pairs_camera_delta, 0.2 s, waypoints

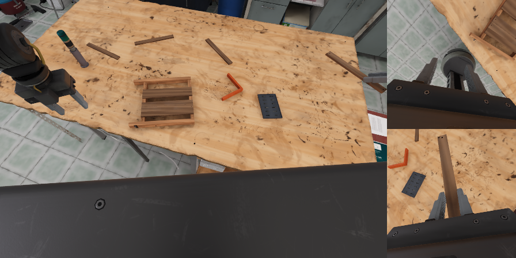R 694 -201 652, -40 -22 89, 83 -50 25, 26. L -370 -66 508, 1 44 90, 95 -29 14, 59. Base. Camera 724, 0 -44 -90

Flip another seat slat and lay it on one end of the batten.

R: position x=-15 y=-3 z=+3 rotation rx=-1.5 ry=-1.4 rz=+0.7 grip=-11 | L: position x=+11 y=-7 z=+8 rotation rx=+2.0 ry=+2.9 rz=-2.0 | base forward=+0 left=+0 turn_left=+0.0
